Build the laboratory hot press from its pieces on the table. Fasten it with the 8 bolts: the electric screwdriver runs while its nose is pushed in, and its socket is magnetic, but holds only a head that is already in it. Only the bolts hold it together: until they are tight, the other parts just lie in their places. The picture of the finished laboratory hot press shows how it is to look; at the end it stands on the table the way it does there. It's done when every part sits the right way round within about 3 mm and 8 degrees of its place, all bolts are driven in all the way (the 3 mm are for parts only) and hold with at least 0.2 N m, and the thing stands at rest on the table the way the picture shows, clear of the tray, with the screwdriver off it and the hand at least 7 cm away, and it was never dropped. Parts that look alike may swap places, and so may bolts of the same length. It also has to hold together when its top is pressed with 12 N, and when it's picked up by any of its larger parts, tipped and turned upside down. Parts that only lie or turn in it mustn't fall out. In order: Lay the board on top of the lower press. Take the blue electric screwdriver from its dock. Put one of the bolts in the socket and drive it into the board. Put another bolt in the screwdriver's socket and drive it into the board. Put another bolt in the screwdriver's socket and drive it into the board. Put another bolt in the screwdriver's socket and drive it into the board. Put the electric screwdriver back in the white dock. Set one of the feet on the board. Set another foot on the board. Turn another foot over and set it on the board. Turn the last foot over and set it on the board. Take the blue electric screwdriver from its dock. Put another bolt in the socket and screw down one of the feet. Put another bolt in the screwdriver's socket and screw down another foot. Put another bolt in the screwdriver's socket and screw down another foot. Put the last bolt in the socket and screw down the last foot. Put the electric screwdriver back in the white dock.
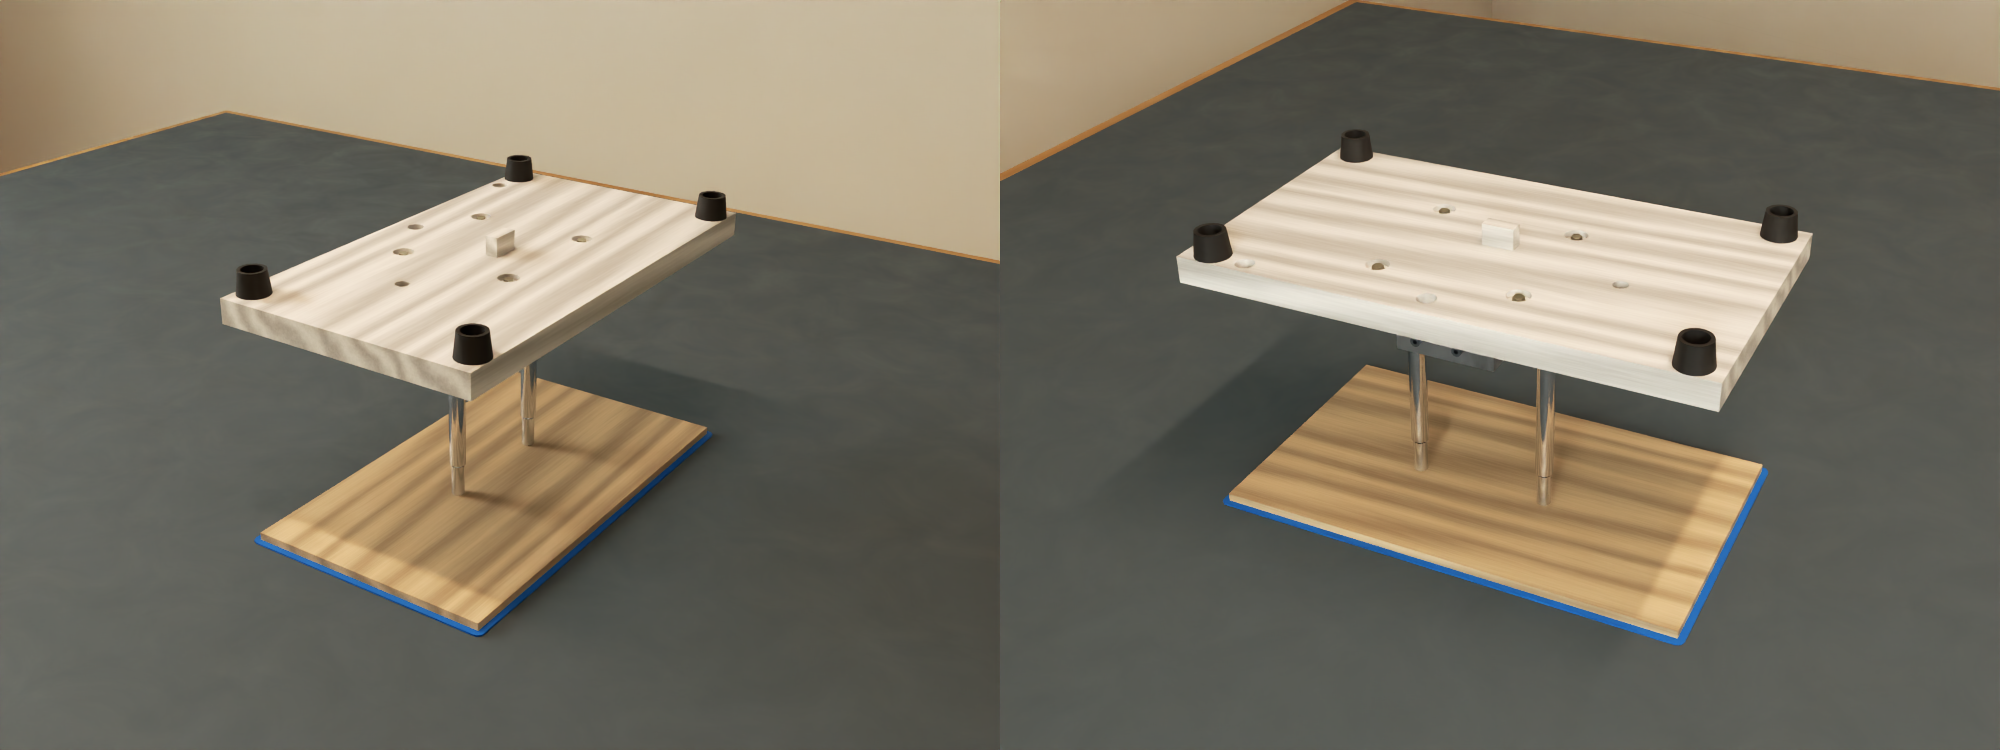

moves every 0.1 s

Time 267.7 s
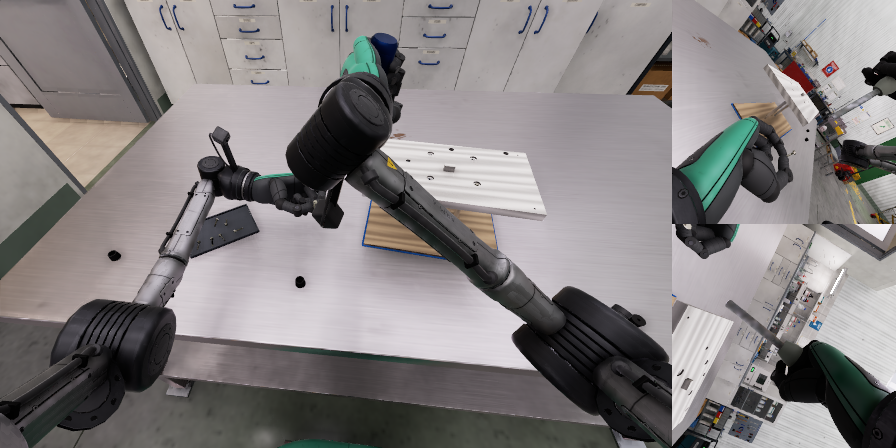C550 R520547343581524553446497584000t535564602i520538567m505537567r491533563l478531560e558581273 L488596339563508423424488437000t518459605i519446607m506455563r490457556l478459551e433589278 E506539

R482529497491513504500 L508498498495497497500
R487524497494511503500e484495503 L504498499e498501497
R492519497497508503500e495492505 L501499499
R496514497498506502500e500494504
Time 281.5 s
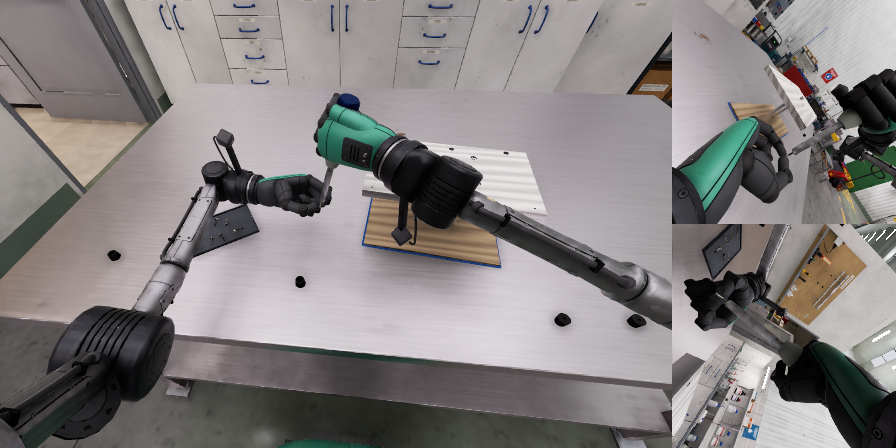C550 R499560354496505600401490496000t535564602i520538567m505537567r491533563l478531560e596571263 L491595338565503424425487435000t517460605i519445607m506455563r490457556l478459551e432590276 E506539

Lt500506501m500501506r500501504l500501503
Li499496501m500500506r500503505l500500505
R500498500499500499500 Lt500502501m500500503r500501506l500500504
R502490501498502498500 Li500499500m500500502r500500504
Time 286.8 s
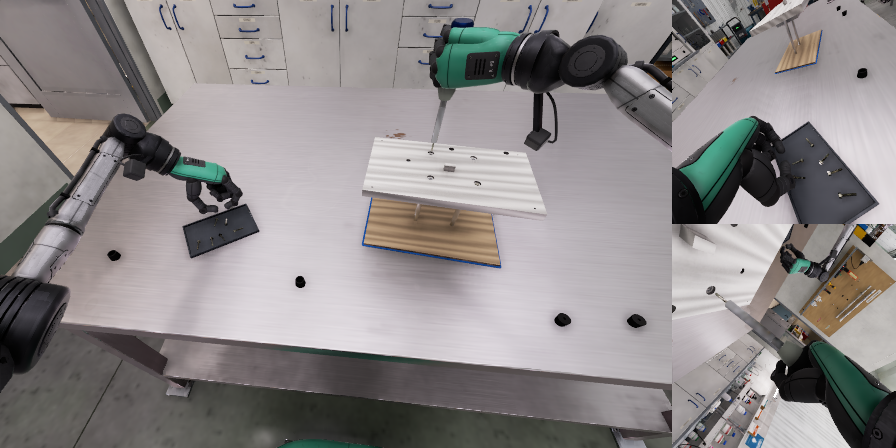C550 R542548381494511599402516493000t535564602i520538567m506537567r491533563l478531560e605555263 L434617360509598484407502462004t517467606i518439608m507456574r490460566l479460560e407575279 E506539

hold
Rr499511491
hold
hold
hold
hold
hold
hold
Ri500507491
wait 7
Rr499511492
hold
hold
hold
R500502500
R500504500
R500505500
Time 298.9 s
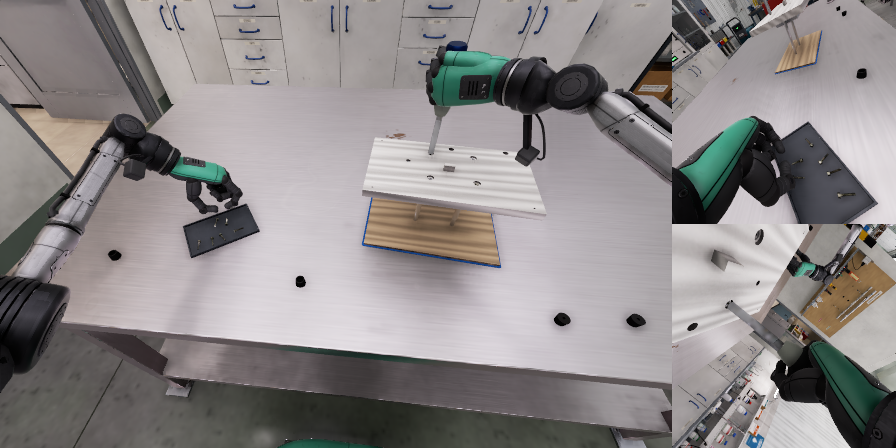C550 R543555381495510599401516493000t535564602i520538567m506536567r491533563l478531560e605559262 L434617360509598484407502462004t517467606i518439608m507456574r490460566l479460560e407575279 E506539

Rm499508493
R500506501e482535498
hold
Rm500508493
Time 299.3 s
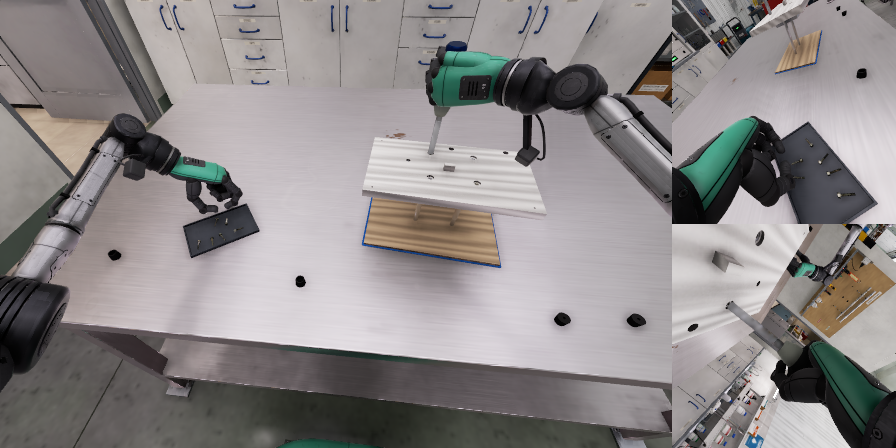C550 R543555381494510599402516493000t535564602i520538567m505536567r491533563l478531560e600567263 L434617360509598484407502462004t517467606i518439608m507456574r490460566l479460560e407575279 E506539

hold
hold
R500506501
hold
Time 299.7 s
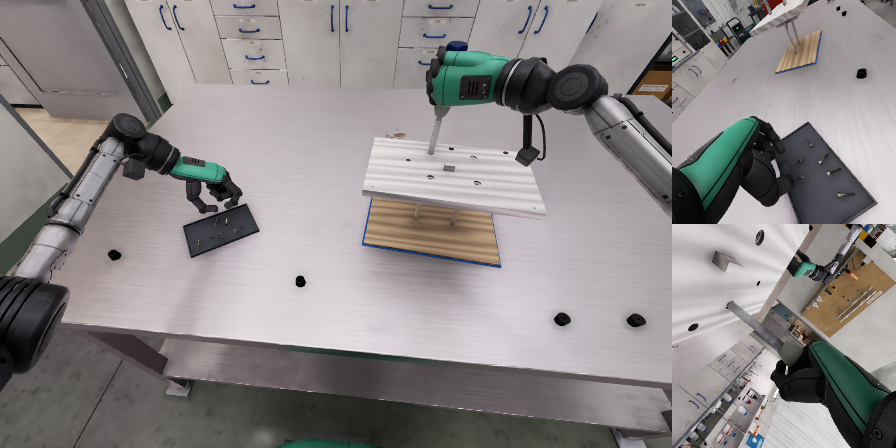C550 R543555381495510599401516493000t535564602i520538567m505536567r491533563l478531560e600567262 L434616360509598484407502462004t517467606i518439608m507456574r490460566l479460560e407575279 E506539

hold
R500506501
hold
hold
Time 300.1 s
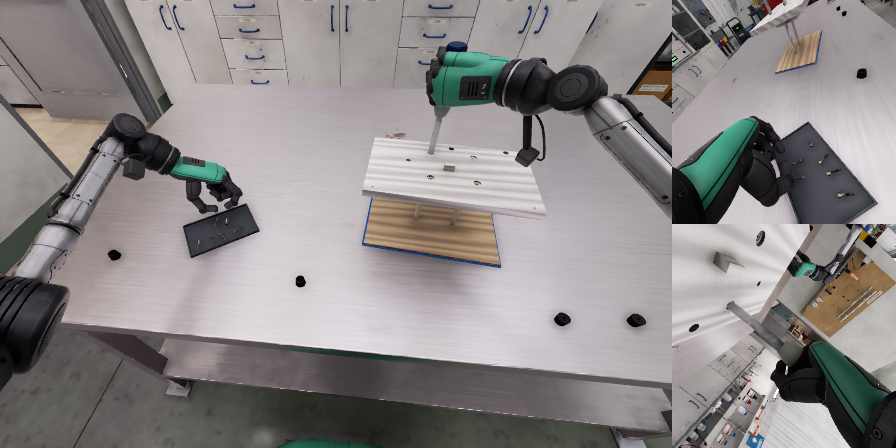C550 R543555381495510599401516493000t535564602i520538567m505536567r491533563l478531560e600567262 L434616360509598484407502462004t517467606i518439608m507456574r490460566l479460560e407575279 E506539

R500506501
hold
hold
R499507501
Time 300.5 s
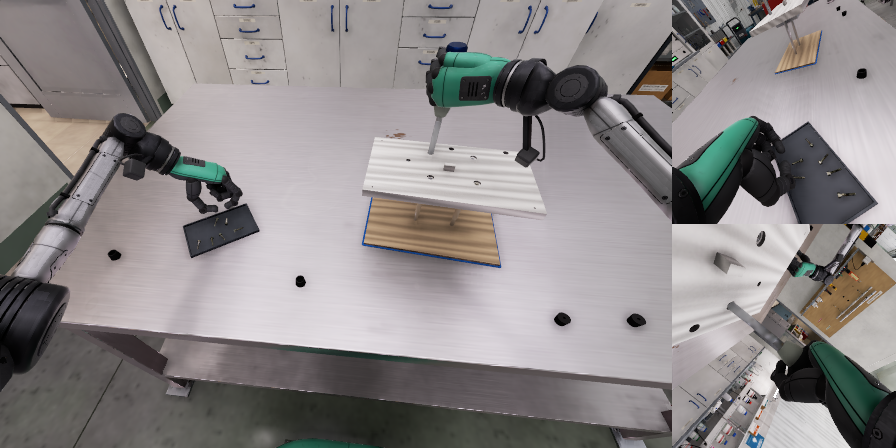C550 R543555381495510599401516493000t535564602i520538567m505536567r491533563l478531560e601567262 L434616360509598484407502462004t517467606i518439608m507456574r490460566l479460560e407575279 E506539

hold
hold
hold
hold
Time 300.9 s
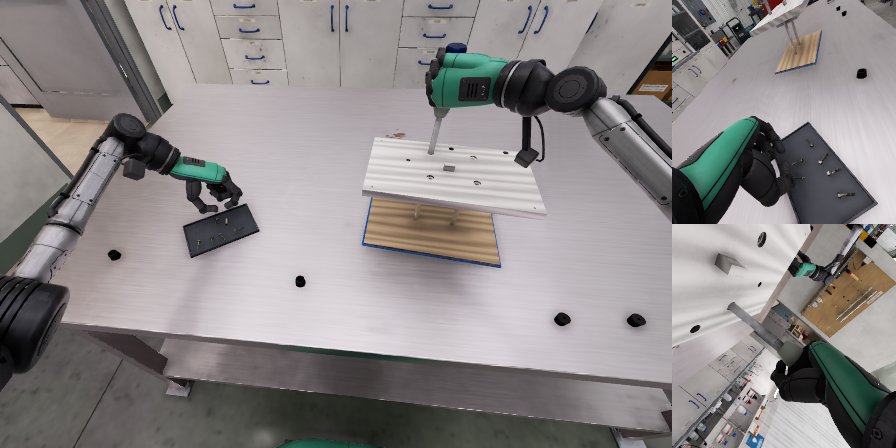C550 R543555381495510599401516493000t535564602i520538567m505536567r491533563l478531560e600567262 L434616360509598484407502462004t517467606i518439608m507456574r490460566l479460560e407575279 E506539

R500506501
Rm501508494
R500507501
hold
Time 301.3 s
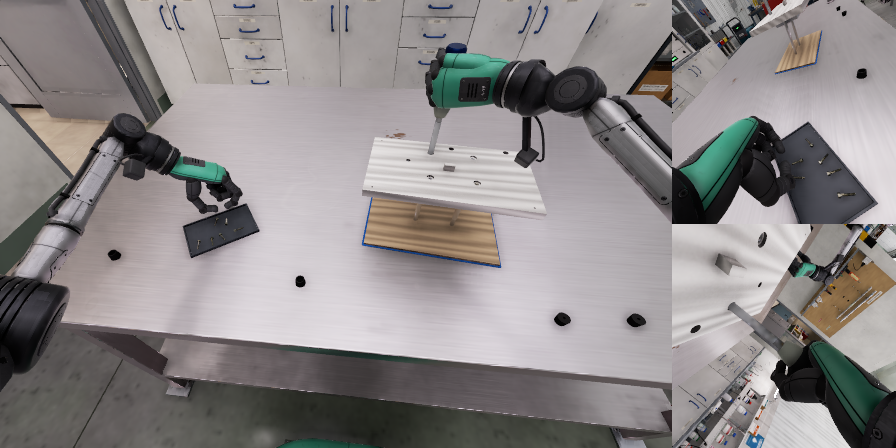C550 R543556381495510599401516493000t535564602i520538567m506537567r491533563l478531560e600567262 L434616360509598484407502462004t517467606i518439608m507456574r490460566l479460560e407575279 E506539

hold
hold
hold
Rm499508493
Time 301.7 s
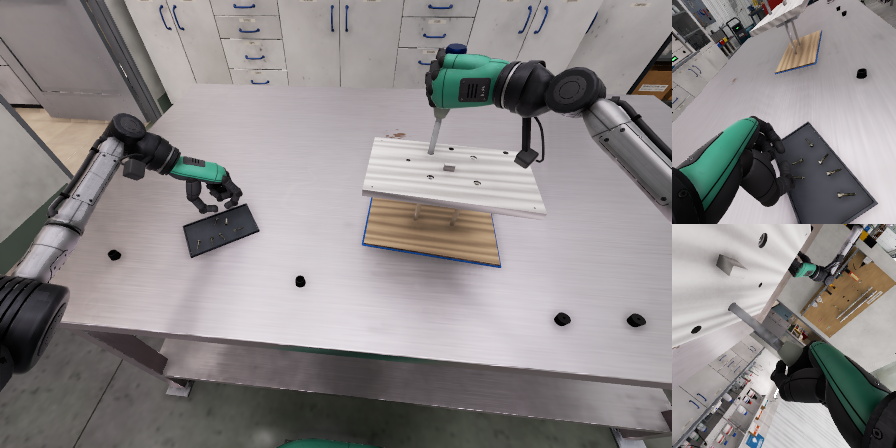C550 R543556381495510599401516493000t535564602i520538567m506537567r491533563l478531560e600567262 L434616360509598484407502462004t517467606i518439608m507456574r490460566l479460560e407575279 E506539

hold
R499507501
hold
hold
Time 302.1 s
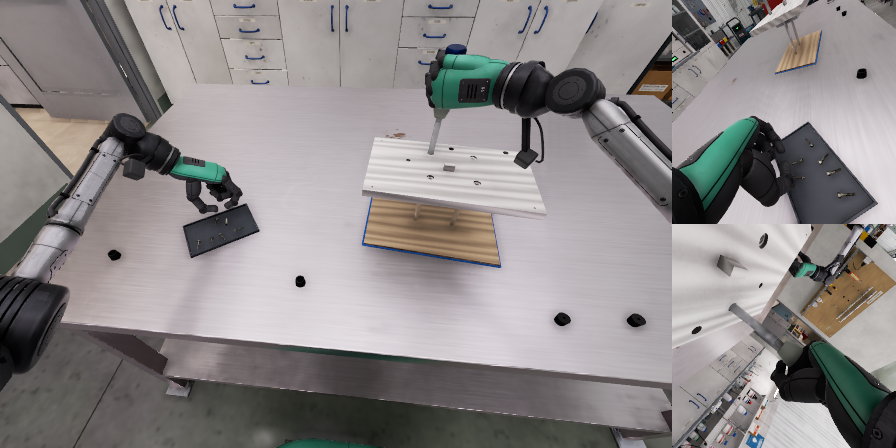C550 R543556381495510599401516493000t535564602i520538567m505537567r491533563l478531560e600567262 L434616360509598484407502462004t517467606i518439608m507456574r490460566l479460560e407575279 E506539

hold
hold
R500507502
hold
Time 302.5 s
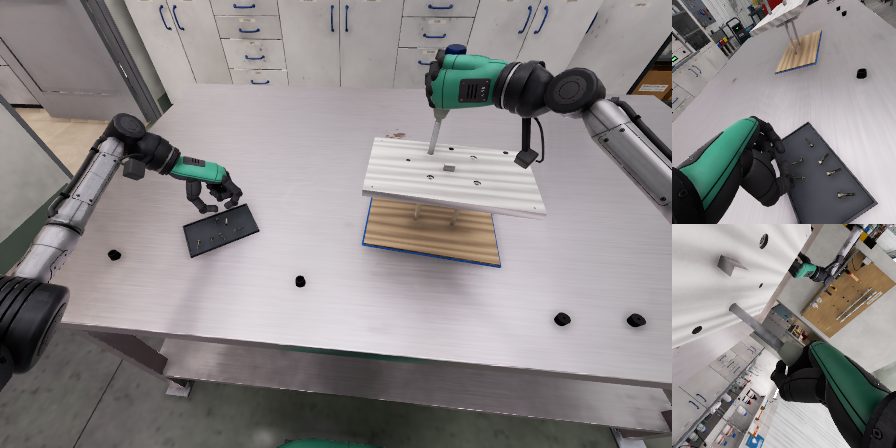C550 R543556381494510599402516493000t535564602i520538567m505537567r491533563l478532560e600567262 L434616360509598484407502462004t517467606i518439608m507456574r490460566l479460560e407575279 E506539

hold
Ri501506490 L500503501500500501500
L501509500499501503500
L502513499498501504500
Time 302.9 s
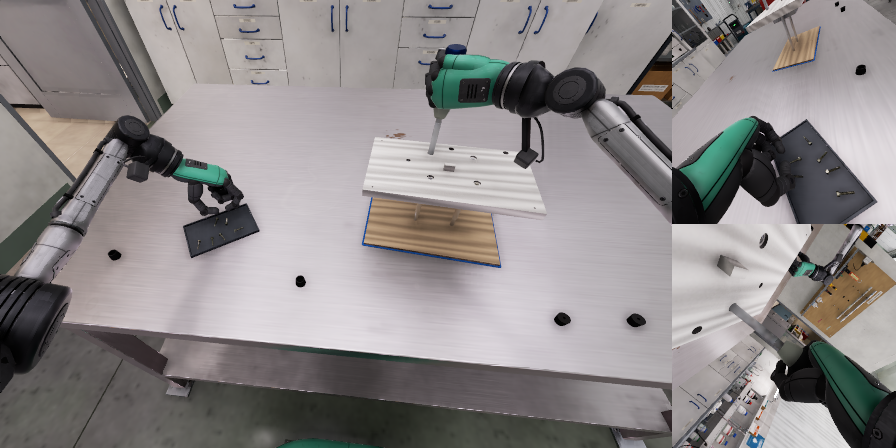C550 R543556381494510599401516493000t535564602i520538567m505537567r491533563l478531560e600567262 L434619360506598483407499463004t517467606i518439608m507456574r490460566l479460560e408575280 E506539

L502512499498501504500
L501510499498501504500
L501509500
L501508501499500502500
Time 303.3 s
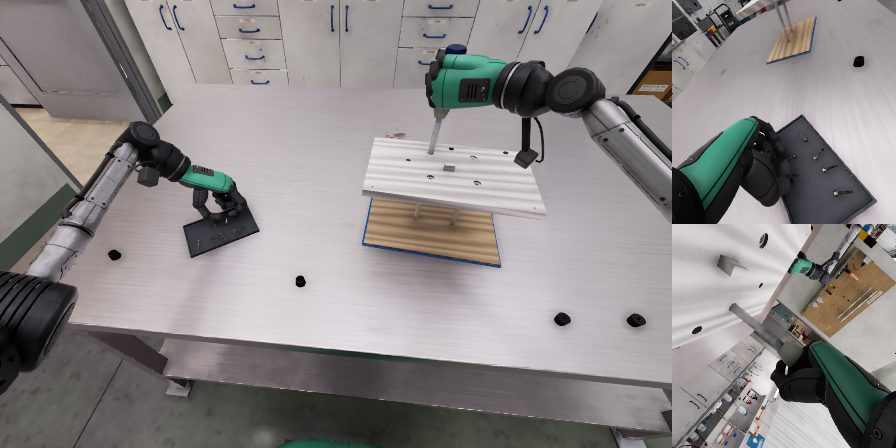C550 R543556381494510599401516493000t535564602i520538567m505537567r491533563l478531560e600567262 L434623359502598481407494464004t517467606i518439608m507456574r490460566l479460560e409575280 E506539

L501507501499500502500
Rm501508493 L501504501
L500502501500500501500
L500501501
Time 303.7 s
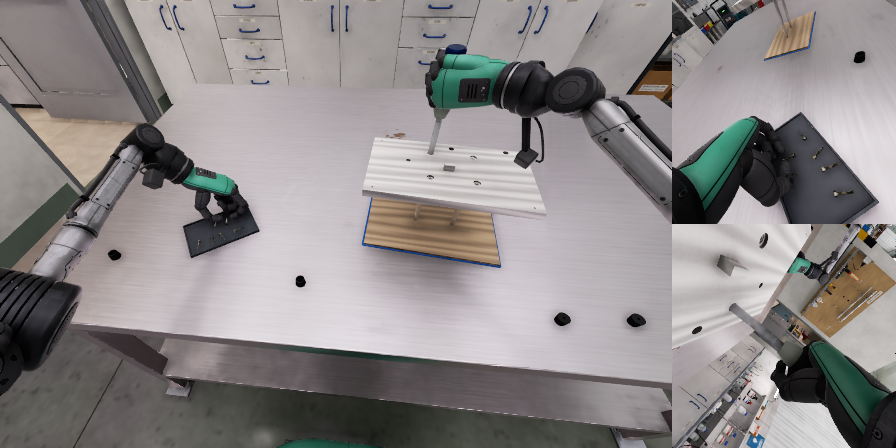C550 R543556381494510599401516493000t535564602i520538567m506537567r491533563l478531560e600567262 L434624359499598480407492464004t517467606i518439608m507456574r490460566l479460560e410575281 E506539

Rm500508493
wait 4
Rm499508493
L500501500
Ri500507491 L500502500
L500503501
hold
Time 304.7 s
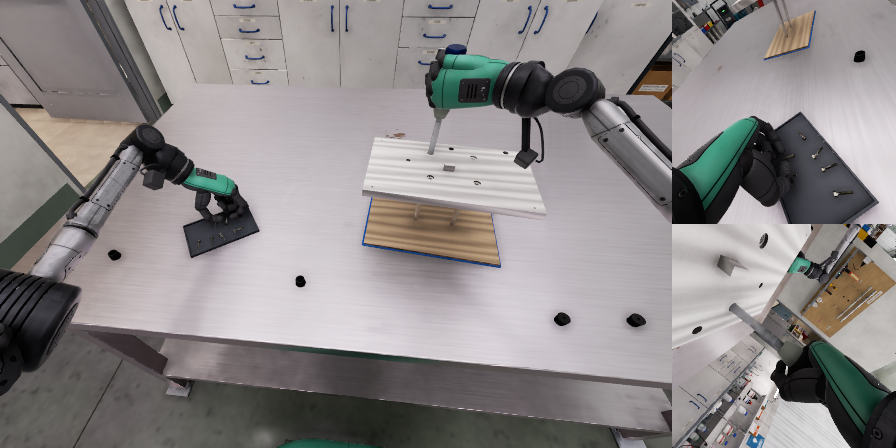C550 R543556381494510599401516493000t535564602i520538567m505537567r491533563l478531560e600567262 L434625359499598481407492464004t517467606i518439607m507456574r490460566l479460560e410575281 E506539

L500503501
hold
Rm500508493 Lt500497499i500501500m500500499r500500499l500500499
Lt501495498i501504499m500500497r500500497l500500497
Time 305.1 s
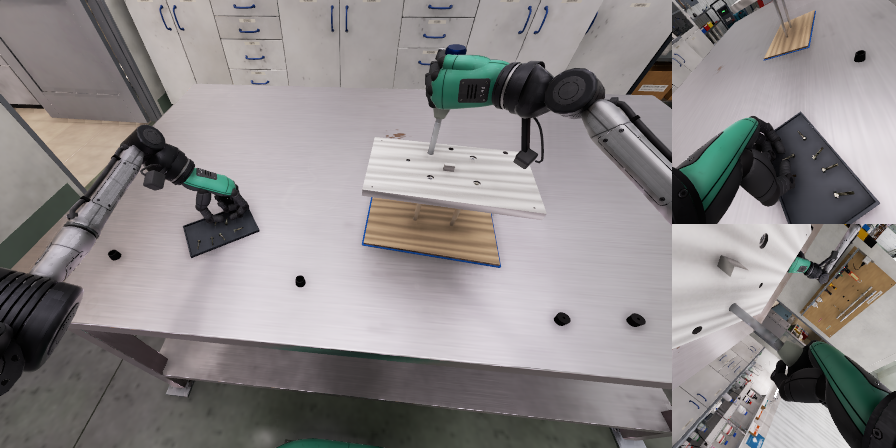C548 R545553385493510599402515492000t535564602i520538567m505537567r491533563l478531560e604564267 L437622361500598481407493463002t517465606i519440607m507456574r490460565l478460559e413573282 E506539

Rl499510488 Lt501495498l501500497
Lt500498499i500502500m500500497r500500497
Lt500498500i500502500m500500497r500500497l501499498
Lt500498500m500500497r500500497l500500498
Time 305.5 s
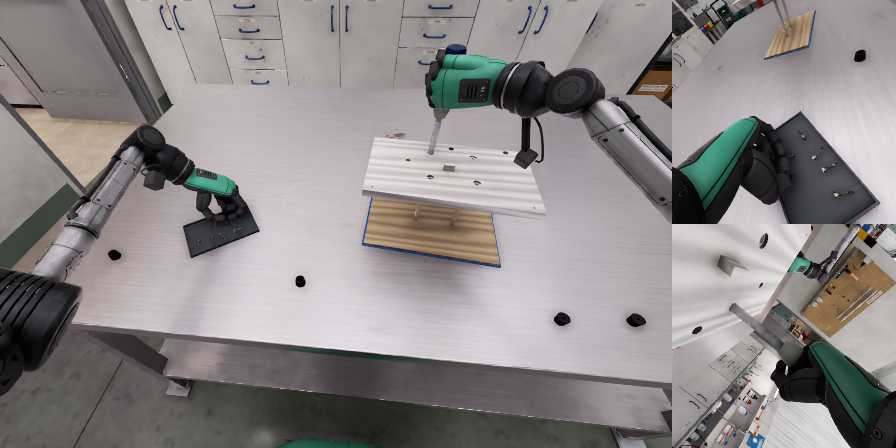C548 R545553385493510599402515492000t535564602i520538567m505537567r491533563l478531560e604564267 L437622361500598481407492463000t518461605i519444606m507456569r490460561l479460556e413573282 E506539

Ri501507491 Lt500498499i500502499m500500497r500500497l500500498
Lt500499500i500501500m500500497r500500497l500500498
Rl500510488 Lt500498500i500502500m500500497l500499498
L500502501i500502500m500500497r500499498l500499498
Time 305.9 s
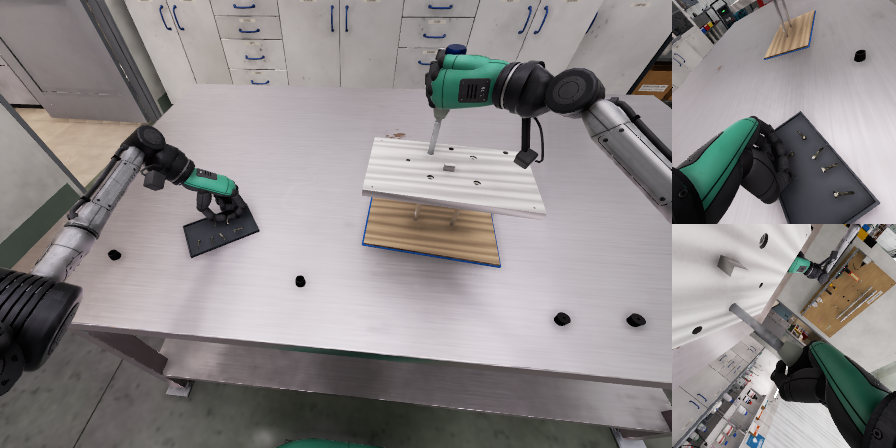C548 R545553385493510599402515492000t535564602i520538567m505537567r491533563l478531560e604564266 L436622361500598481407492463000t518460605i519445606m507456566r490460558l479459553e413573282 E506539

Lt500497499i500503500m500500497l500499498
Lm500499498
Lt500496498r499499499l500499499
L499503500
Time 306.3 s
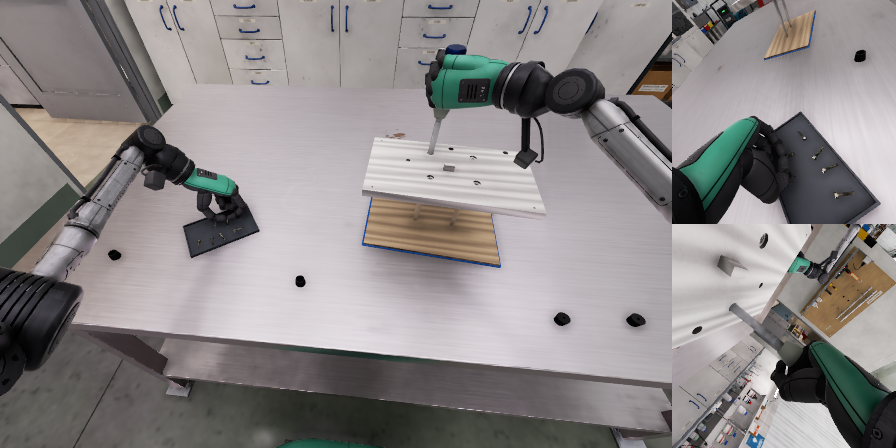C548 R545553385493510599402515492000t535564602i520538567m505537567r491533563l478531560e604564267 L437622361500598481407492463000t518460605i519446606m507455563r490459557l478458551e413573283 E506539

Lr500499499
Li501503499r500498499
hold
hold
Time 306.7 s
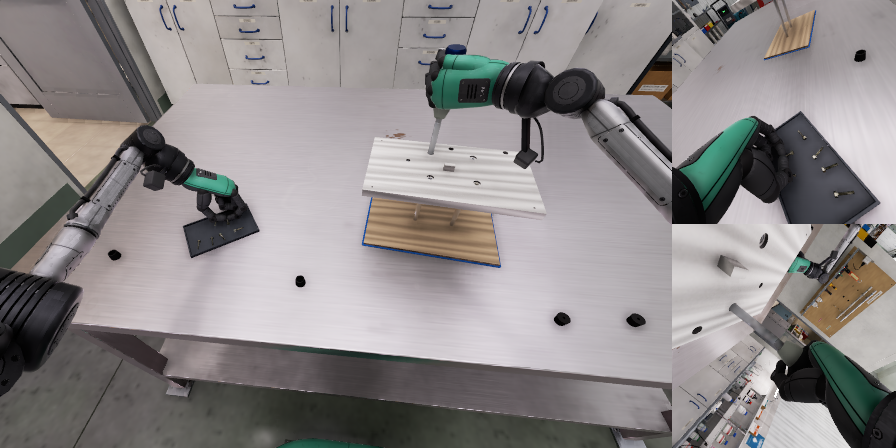C548 R545553385493510599402515492000t535564602i520538567m505537567r491533563l478531560e604564267 L436622361500598481407493463000t518459605i520446606m507455563r490457556l478458551e413573282 E506539

hold
L500502500
Le510506501
Lt501497499
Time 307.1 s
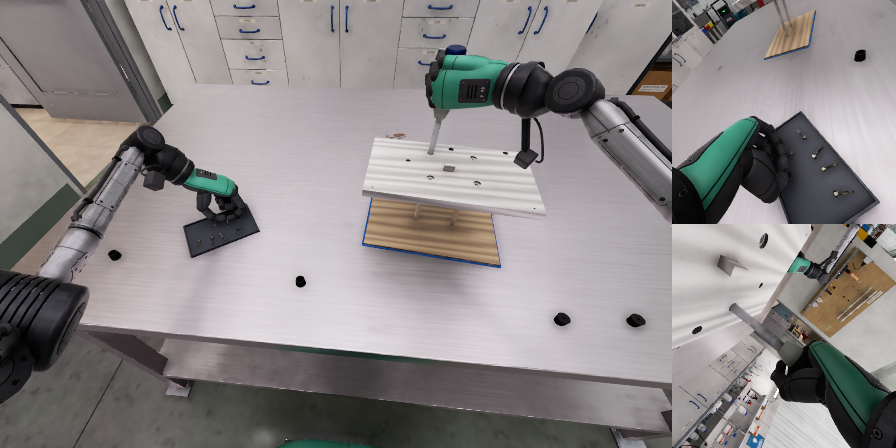C548 R545553385493510599402516492000t535564602i520538567m505537567r491533563l478531560e604564267 L436622361500598481407493463000t518459605i520446606m507455563r490457556l478458551e414574282 E506539

Li500503499
Rm501508493r499510491
R499507501 L500501501
L500499501
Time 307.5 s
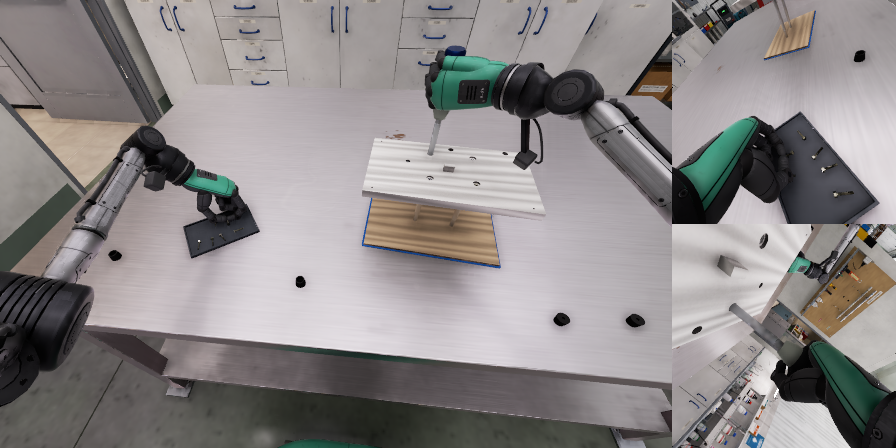C548 R545553385493510599402516492000t535564602i520538567m506537567r491533563l478531560e604564267 L436622361500598480407492463000t518459605i519446607m507455563r490457556l478458551e416574283 E506539

Rm500508493 L500497501
L500495501t500496498i500504498
L500496501
Li501504498
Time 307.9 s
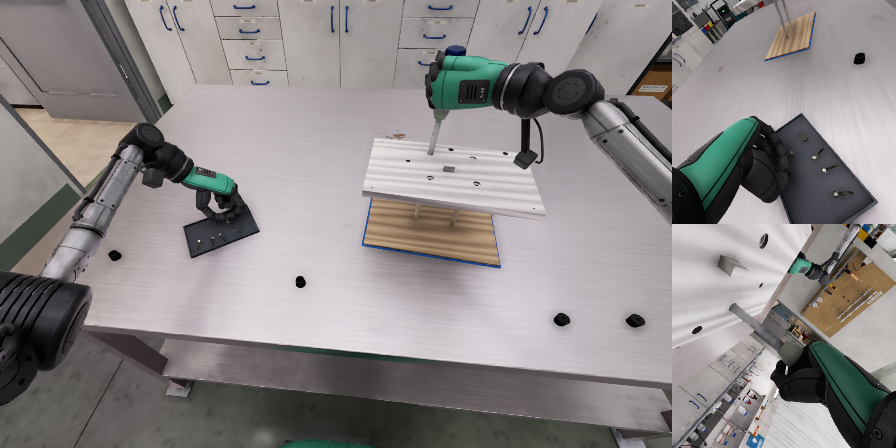C548 R545553385493510599402516492000t535564602i520538567m506537567r491533563l478531560e604564266 L436621361500598480408492463000t518459605i519446607m507455563r490457556l478458551e415574282 E506539

hold
Rm499508493 Lt501496498
hold
hold
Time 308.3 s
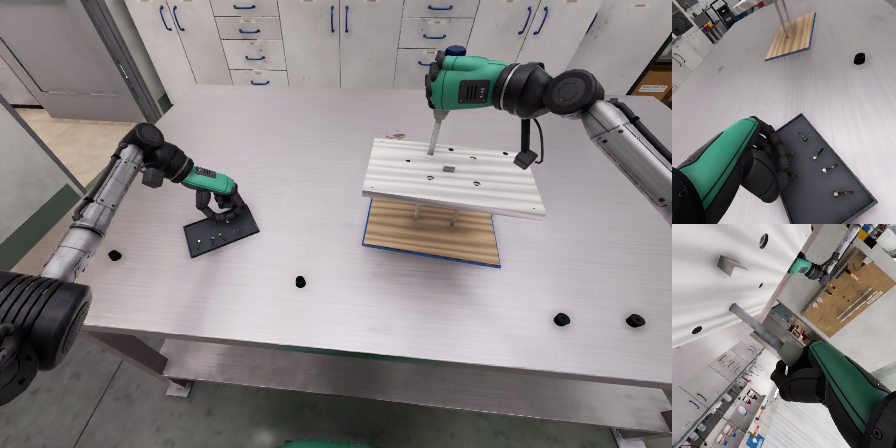C548 R545553385493510599402516492000t535564602i520538567m505537567r491533563l478531560e604564266 L436621361500598480407492463000t518459605i519446607m507455563r490457556l478458551e415574282 E506539

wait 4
Rm500508493
hold
hold
Rl500510487
hold
hold
R500506501 L501499501498500499500
R500503501501500500500 L503494500495498498500
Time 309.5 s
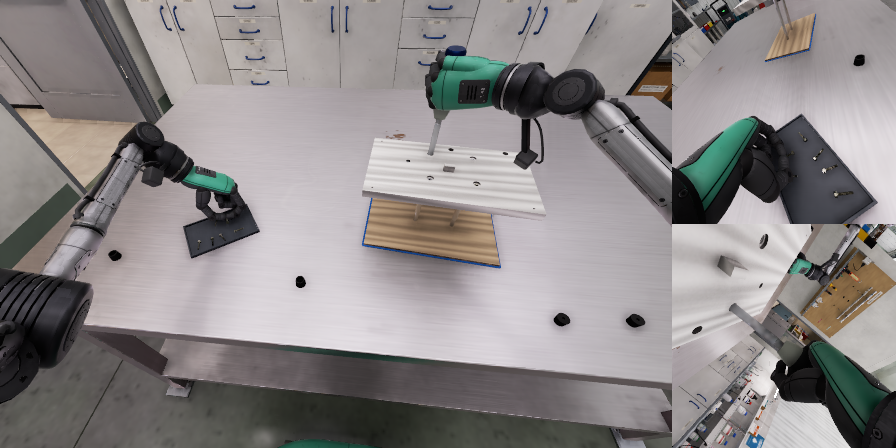C548 R545553385493510599402516492000t535564602i520538567m505536567r491533563l478531559e604564266 L437620361501598479408492463000t518459605i519446607m507455563r490457556l478458551e416574283 E506539

R500499502500500500500 L508488499492496496500
R500497501499500499500 L517485496489494493500
R499495500l500511488 L525484493487493491500
R500490500 L528486490487492490500
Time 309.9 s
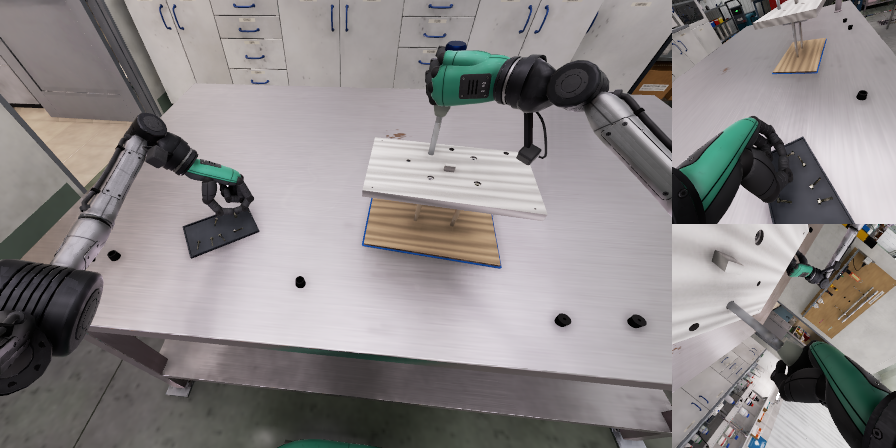C550 R543555381494512599402516492000t535564602i520538567m505537567r491533563l478531560e600566262 L443617356513592463410495457000t518459605i519446607m507455563r490457556l478458551e415575283 E506539

R500484499501501501500 L528487490487492489500t501496499
R500478498500503501500 L526488490487493489500
R498476497500507500500 L525489490487494488500
R495474493500512501500 L525489491487494488500
